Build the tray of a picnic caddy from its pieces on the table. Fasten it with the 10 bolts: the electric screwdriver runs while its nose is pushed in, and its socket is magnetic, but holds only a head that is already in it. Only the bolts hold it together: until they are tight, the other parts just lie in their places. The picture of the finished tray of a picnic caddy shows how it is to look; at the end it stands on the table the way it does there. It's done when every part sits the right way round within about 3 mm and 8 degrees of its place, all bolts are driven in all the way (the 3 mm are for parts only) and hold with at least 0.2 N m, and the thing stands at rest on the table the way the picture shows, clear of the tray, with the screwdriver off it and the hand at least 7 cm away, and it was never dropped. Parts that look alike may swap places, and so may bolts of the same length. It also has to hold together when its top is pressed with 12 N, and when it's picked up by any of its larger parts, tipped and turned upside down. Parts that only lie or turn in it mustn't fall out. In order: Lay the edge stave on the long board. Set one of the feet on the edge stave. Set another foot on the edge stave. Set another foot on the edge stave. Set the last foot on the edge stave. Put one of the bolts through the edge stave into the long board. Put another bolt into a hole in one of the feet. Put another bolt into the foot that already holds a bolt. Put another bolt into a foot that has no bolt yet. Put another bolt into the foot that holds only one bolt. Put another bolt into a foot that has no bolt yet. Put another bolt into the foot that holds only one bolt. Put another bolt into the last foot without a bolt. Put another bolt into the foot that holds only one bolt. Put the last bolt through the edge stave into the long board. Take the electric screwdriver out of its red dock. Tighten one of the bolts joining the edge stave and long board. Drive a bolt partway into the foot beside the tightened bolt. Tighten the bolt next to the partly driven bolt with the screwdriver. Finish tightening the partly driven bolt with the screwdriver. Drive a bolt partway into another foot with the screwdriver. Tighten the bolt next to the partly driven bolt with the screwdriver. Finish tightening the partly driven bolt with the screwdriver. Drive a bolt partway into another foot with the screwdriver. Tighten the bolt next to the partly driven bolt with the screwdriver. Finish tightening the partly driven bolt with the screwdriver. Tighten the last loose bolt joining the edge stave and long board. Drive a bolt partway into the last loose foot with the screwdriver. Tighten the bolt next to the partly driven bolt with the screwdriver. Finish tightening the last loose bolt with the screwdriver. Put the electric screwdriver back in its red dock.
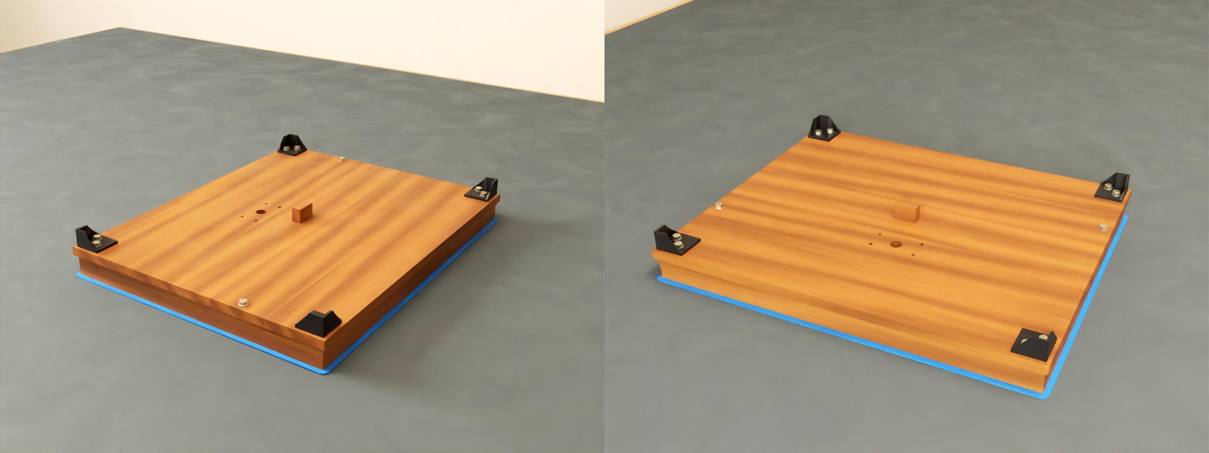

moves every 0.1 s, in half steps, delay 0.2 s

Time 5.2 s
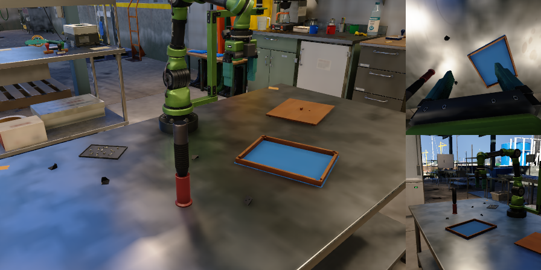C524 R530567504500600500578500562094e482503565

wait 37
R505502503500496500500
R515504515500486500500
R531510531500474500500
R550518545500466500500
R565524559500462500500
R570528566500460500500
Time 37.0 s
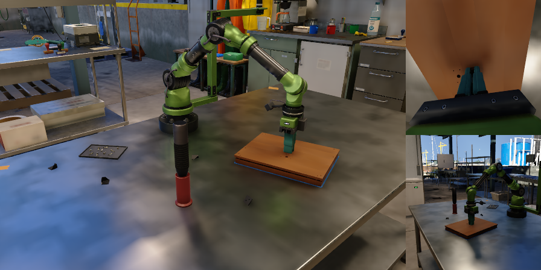C524 R573625495500600500556500583007e515530532

R498506498
R496504499502500500500
hold
hold
hold
hold
R498506498
hold
R498508500
hold
R498506500
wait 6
Re509502506
hold
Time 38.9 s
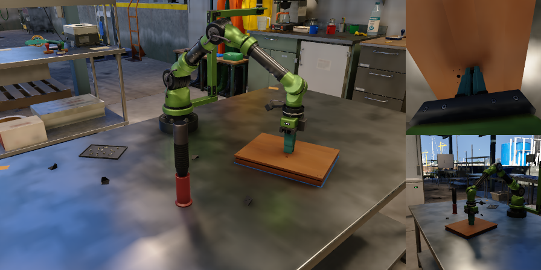C524 R573626495500600500555500583007e516530532

R494500499500502500500
R491496498500504500500
R498496498500500500500
R502496500500496502500
R495496497500500502500
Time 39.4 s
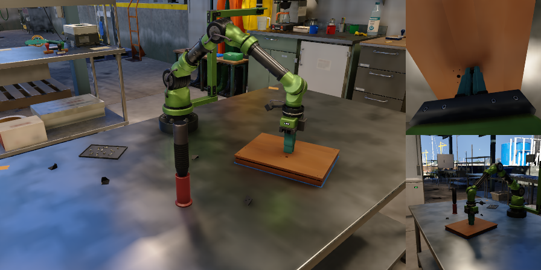C524 R573625495500600500556500583007e517530533

R491498498502504500500
R496500501500500500500
R501500504500498500500
R494500503500500500500
R492500500502504500500
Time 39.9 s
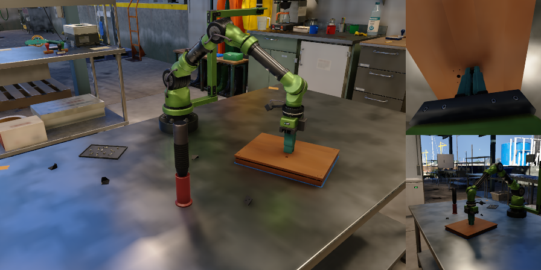C524 R573625495500600500555500583007e517530533

R498500498502500502500
R502500500502498502500
R496502499500502502500
R492502500500504500500
R496502503502500500500
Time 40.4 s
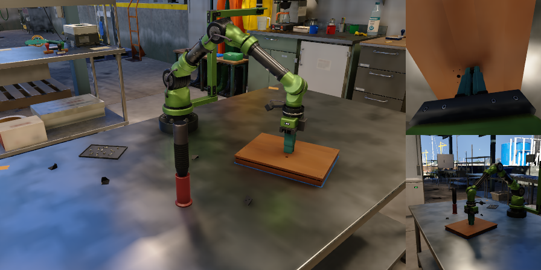C524 R573626495500600500555500583007e517530533

R499502504502498502500
R494504503502500502500
R492504500502504500500
R494504499
R496504499500500502500
R498504498
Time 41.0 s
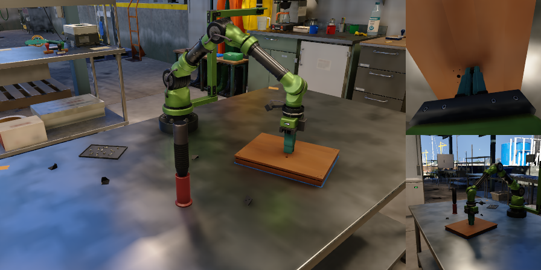C524 R573626495500600500556500583007e516530533

hold
hold
hold
hold
hold
R498506498
R498508498
hold
R498506498
hold
R498506500
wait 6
R500500500500498500500
R502496502
R498494498500502500500
R491494498500506500500
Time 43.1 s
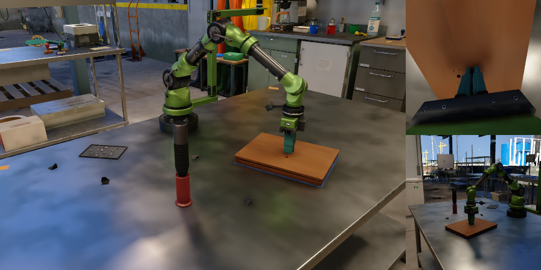C524 R573626495500600500555500583007e517530533

R494498499500502500500
R498498502500498500500
R496500503502500500500
R490500502502504500500
R494500501500502502500
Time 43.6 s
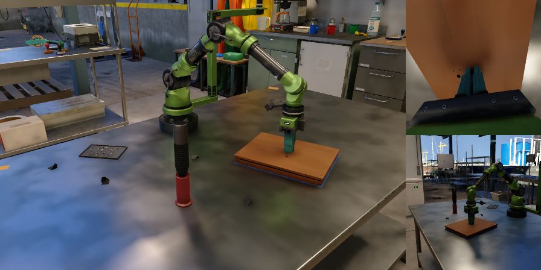C524 R573625495500600500555500583007e516529533

R500500502500498502500
R496502499502500502500
R491502498502504502500
R494502501500502500500
R499502504500498502500
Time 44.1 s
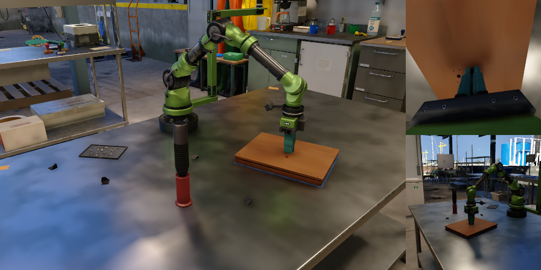C524 R573625495500600500555500583007e516529533

R494502503500500502500
R490502502502504502500
R494502501502502500500
R500504500502498502500
hold
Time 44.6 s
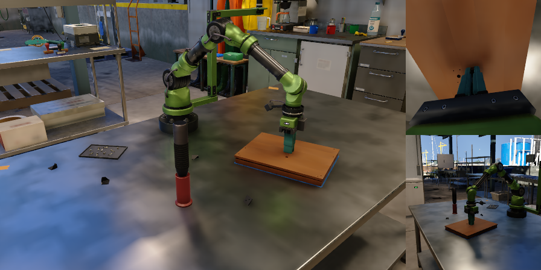C524 R573625495500600500555500583007e516529533

R496502499500502500500
hold
R496500499
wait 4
R498504498
R498506498
R498508498
hold
R500508500
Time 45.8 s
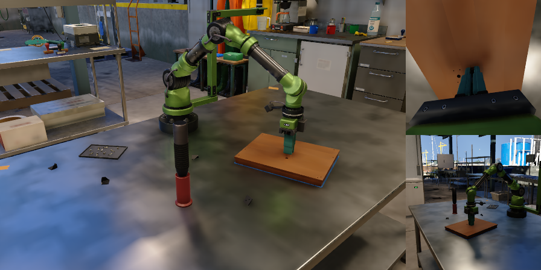C524 R573626495500600500555500583007e517530533

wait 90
R500508500500500500517
hold
hold
hold
R500504500
hold
R500498498
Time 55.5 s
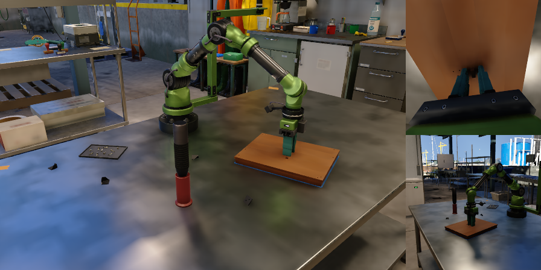C524 R573627495500600500556500583024e517530533

R497476496500500502500
R496454491499494504500
R486448470494478511500
R471456447491466518509
R462470432492460522500
R459480425494460524500
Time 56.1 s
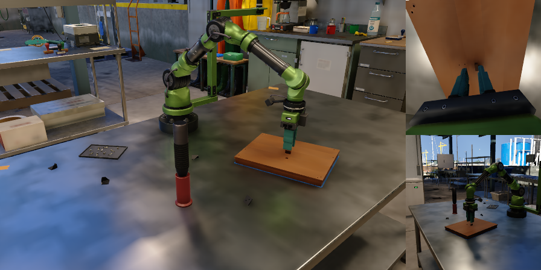C524 R570618490494600497546506589024e516529533

R456484423496462523500
R454488423496462523500
R454492423498462523500
R454492421499464525500
R452494424499464527500
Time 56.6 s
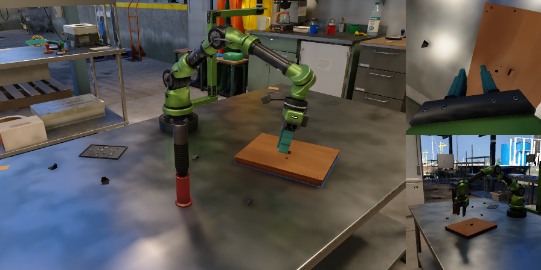C524 R558613470475596487508515598033e518537527

R453496426501464526500
R453500428503464526500
R454504430505466527500
R457514437505468527500
R466524450505472524500
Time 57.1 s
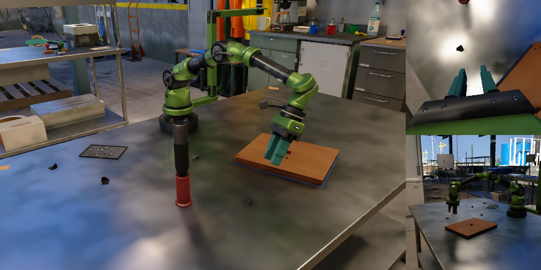C524 R547612451460589478474512596033e520546521

R482532469503480516500
R493536487502490510500
R499526496
R500512500
hold
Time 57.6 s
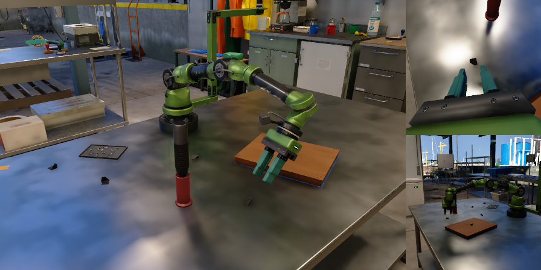C524 R539619440449581472453500588033e522561516

R500500500
hold
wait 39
R493504495
R477516486500498500500
R464528481502496498500
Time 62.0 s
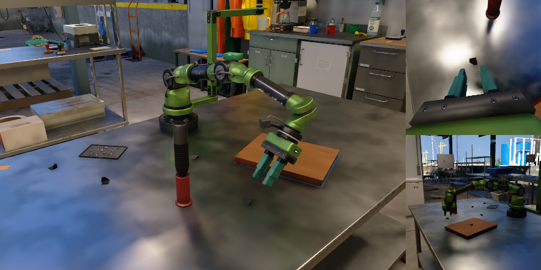C524 R539620440449581472453501588033e522560516

R464540481502494498500
R473542485
R489532494
R498518498
R500510500
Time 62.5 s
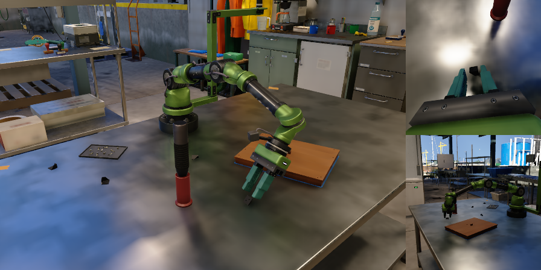C524 R531628436450582471450500587033e517560514

R500506500
hold
hold
R500500500500498500467
hold
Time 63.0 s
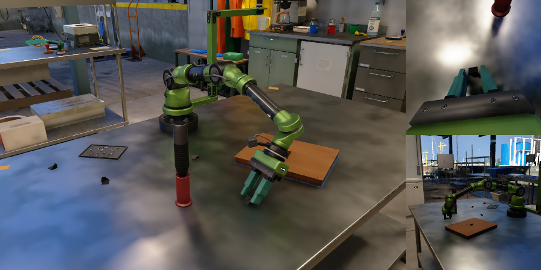C524 R531631435450582471450501587033e517561513

hold
hold
hold
hold
hold
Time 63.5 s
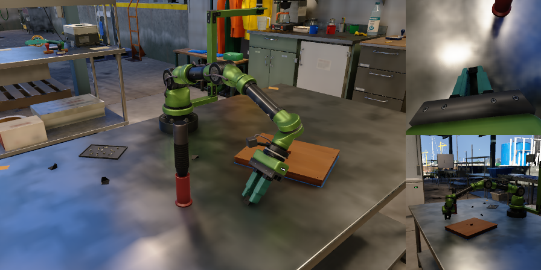C524 R531631435451582471449501586021e517560513

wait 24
R502484502502500498500
R505462503505500493500
R519452513512498479500
R538456525523496463500
R552466537530494453500
R561476543531494451500
R564482546531496451500
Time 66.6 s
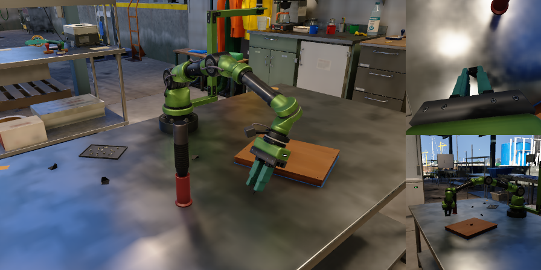C524 R535622438465591478448500586021e513553513

R567482548531496451500
R567486550531494451500
R567488550533494453500
R565492550533496453500
R563494551533496453500
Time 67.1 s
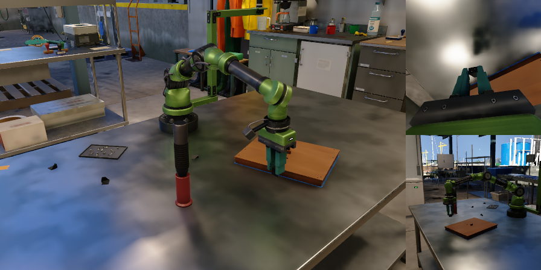C524 R553617451511599507444501583021e503548510

R563496551534496455500
R563502549536494454500
R556508546534494455500
R546516538533496459500
R532526526524498469500
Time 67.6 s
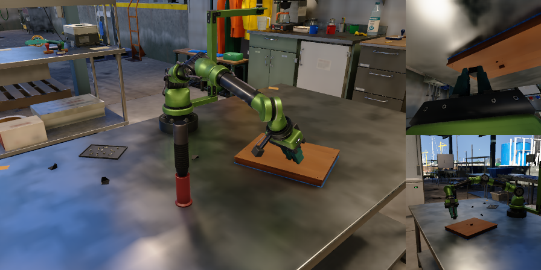C524 R572616466553574541439500579021e496559504

R517536515515498481500
R507528507506500491500
R503516504
hold
hold
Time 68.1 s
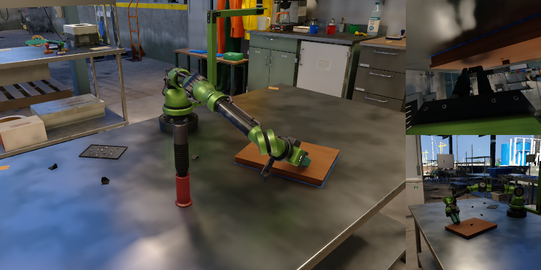C524 R579623472566554552438500579021e496570501

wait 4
R500502500
R500504500
R500506500
hold
R500502500
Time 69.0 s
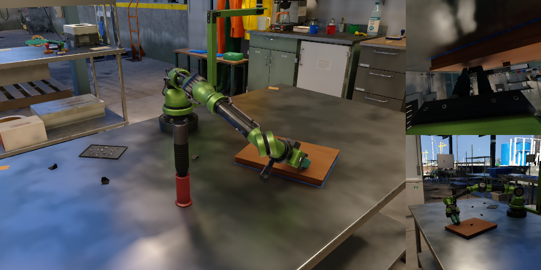C524 R579624472566554552438500579021e496570501

hold
hold
hold
hold
R500500500500500500515
R500500500500500500514
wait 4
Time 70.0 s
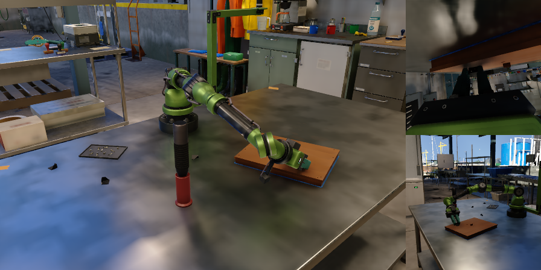C524 R579624472566554552438500579023e496570501

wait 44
R500496500
R500476500498500502500
R500458500492500510500
R499458504479500527500
R500466508469500541479
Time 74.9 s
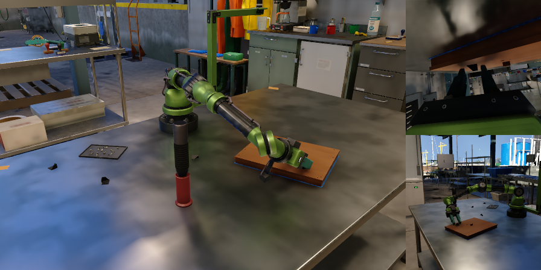C524 R579622472566555552438500579035e496569501

R500476510463500548500
R500486510463500550500
R500496508464500546500
R499506506469500539500
R501522504479500527500
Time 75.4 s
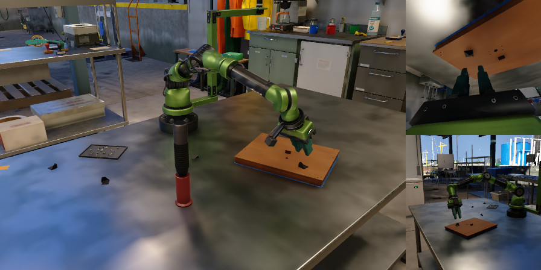C524 R579613474535589528438499579014e506545513

R500532502489500514500
R500524502
R500510502
hold
hold
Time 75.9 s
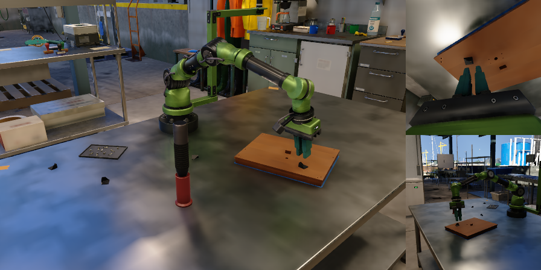C524 R579618475519597515438500579014e511544517

hold
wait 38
R500502500
R502512500500504500500
R502528502500508500500
R502530502500506500500
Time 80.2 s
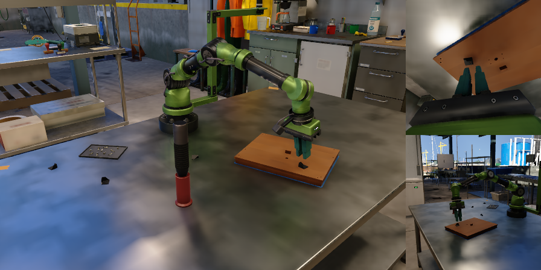C524 R579620475519597515439500580014e511545516

R500520500
R500510500
R500506500
R500504500
hold
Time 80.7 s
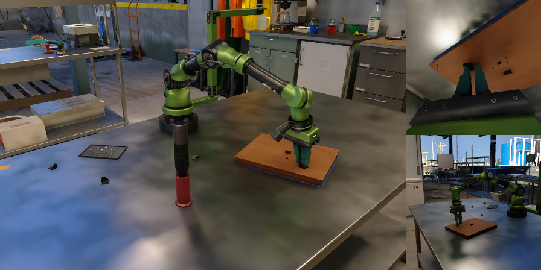C524 R579625475520597514442500581014e512546516

R500500500500500500486
hold
hold
hold
hold
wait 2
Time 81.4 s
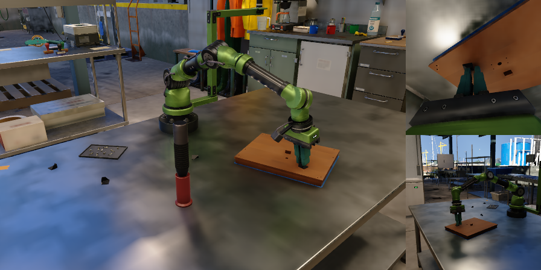C524 R579625475520597514442500581001e512546516

hold
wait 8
R498484500
R492464502500498500500
R468456512500492500500
R438462526500484500500e445440509
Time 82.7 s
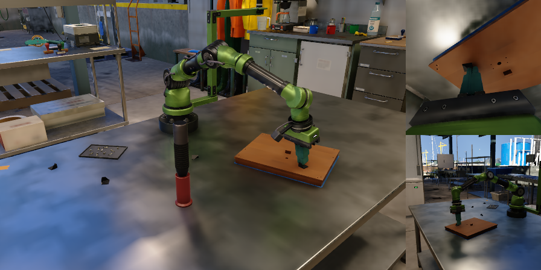C524 R579622475520597514441500581001e511544516

R419472532500482500500
R409482536500482502500
R408492541502482502500
R406498541502482500500
R406502541500482500500
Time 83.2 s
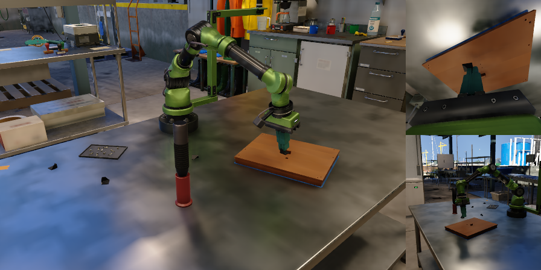C524 R559614483517597517430500572001e494527521

R408508541500480502500
R416518539502480502500
R427526533502484500500
R451534522500488500500
R477538509
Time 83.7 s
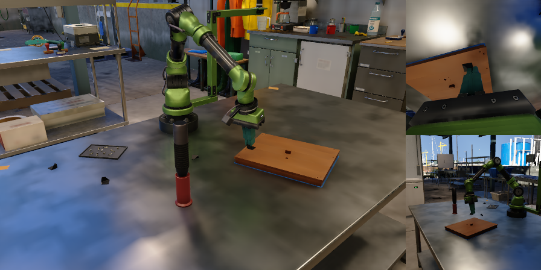C524 R537616493514597520420500560001e482519527

R494528501
R500514500
hold
hold
R500500500
